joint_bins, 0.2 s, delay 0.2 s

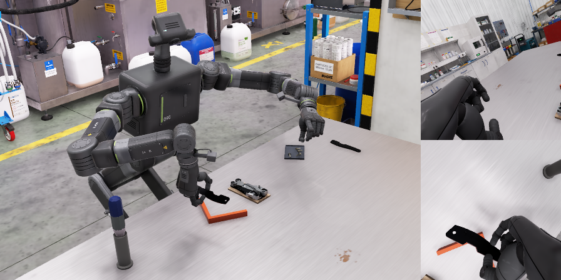R joints 93 57 -75 102 93 -95 132, 494 -230 110, -3 69 -72, 5 -72 -69, 9, tips 19 29 108, 19 61 108, 7 45 63, -10 43 56, -22 42 51. L joints 69 60 -55 102 98 -34 -6, 581 178 156, 23 -51 -83, -72 49 -50, 21, tips 17 -22 106, 17 -72 108, 7 -44 74, -10 -40 66, -21 -39 59. Torso joints 180. Base. Camera 1511 -1185 973, -65 63 -44, 71 70 -5

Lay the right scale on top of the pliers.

119 125 137 127 144 146 129 0 128 128 128 128 128 128 128 128 128 128 128 128 128 128 128 116 108 146 112 156 113 82 56 128 128 128 128 128 128 128 128 128 128 128 128 128 128 128 128 128 128 128
